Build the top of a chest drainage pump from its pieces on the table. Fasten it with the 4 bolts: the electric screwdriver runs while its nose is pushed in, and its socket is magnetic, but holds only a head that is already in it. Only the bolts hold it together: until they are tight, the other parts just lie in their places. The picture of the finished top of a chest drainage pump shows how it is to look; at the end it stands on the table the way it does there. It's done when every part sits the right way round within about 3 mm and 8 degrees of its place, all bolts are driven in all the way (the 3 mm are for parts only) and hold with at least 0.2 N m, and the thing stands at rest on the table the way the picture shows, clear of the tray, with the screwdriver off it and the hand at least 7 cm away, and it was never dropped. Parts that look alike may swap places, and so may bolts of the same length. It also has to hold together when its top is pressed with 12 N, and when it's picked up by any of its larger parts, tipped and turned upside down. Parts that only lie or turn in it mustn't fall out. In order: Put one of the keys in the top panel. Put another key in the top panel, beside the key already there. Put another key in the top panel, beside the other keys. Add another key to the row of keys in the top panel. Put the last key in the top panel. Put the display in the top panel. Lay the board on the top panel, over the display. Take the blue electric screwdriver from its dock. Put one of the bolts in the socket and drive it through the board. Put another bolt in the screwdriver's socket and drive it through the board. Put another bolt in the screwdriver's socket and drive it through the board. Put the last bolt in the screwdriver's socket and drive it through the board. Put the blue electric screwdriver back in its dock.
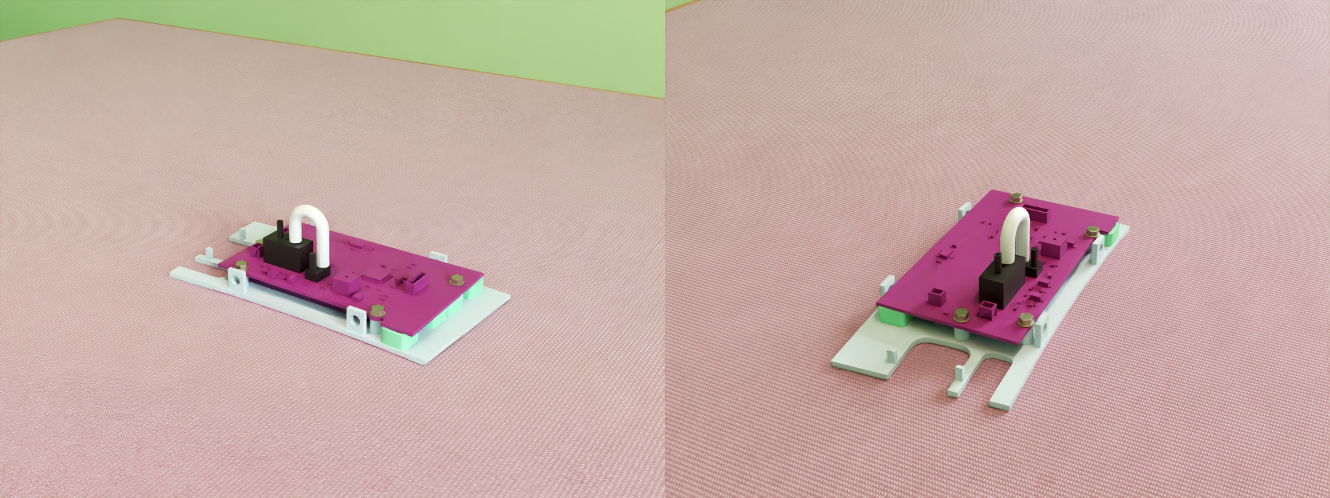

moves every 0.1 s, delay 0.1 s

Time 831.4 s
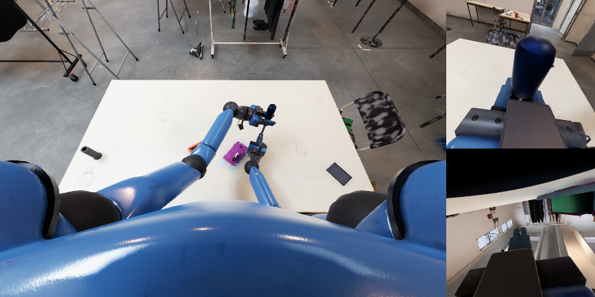C563 R557690367534513593406500534003e557652241 L565654367595532501501500400035e473633295 E500563

R501497500509500496500 L500503500
R500497500508500497500 L500503500
hold
L499501499
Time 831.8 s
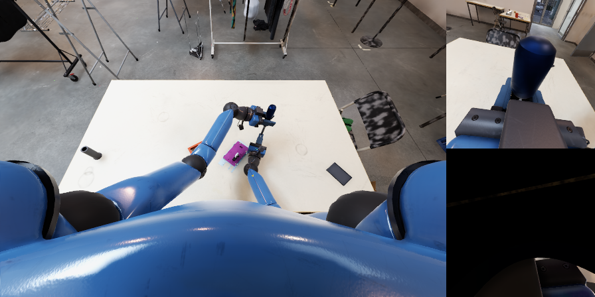C563 R557690367534501594406500534003e556652244 L565655367594533501501499400035e473633295 E500563

hold
L500502499
hold
hold
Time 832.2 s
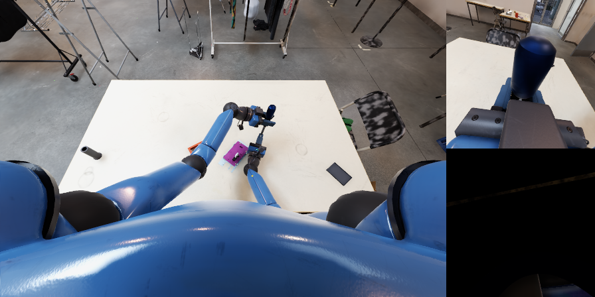C563 R557690367534501594406500534003e556652244 L565656367594533501501499400035e473633295 E500563

L500499500
hold
L500498500
hold
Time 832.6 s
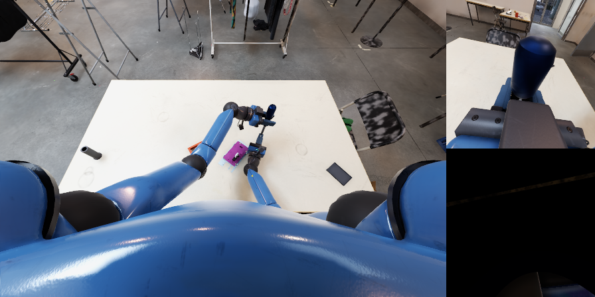C563 R557690367534501594406500534003e556652244 L565655367594533501501500400035e473633296 E500563

hold
hold
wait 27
R500499500501500500515
R500499500501500500513
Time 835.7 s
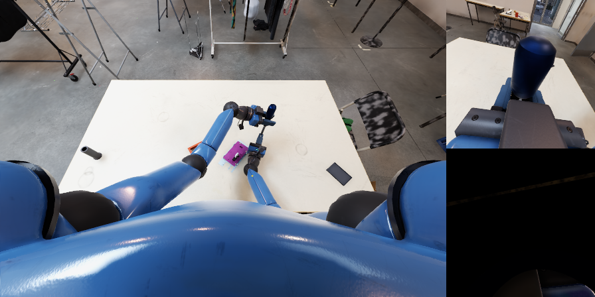C563 R557689367534500594406500534003e556652244 L565655368594533501501500400035e473633296 E500563

hold
hold
R499498499
hold
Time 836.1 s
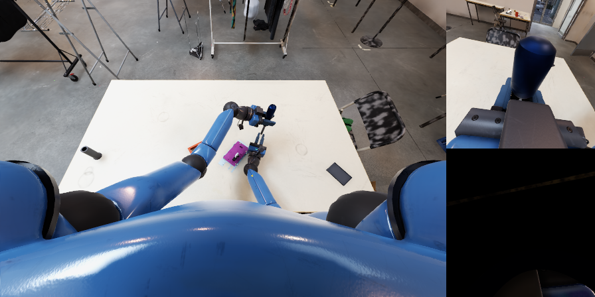C563 R557689367534500594406500534016e556652244 L565655367594533501501500400035e473633296 E500563

L499497500
R499500496 L499495499
R498500493 L497491498
R499500488500501501500 L492484493500498500500
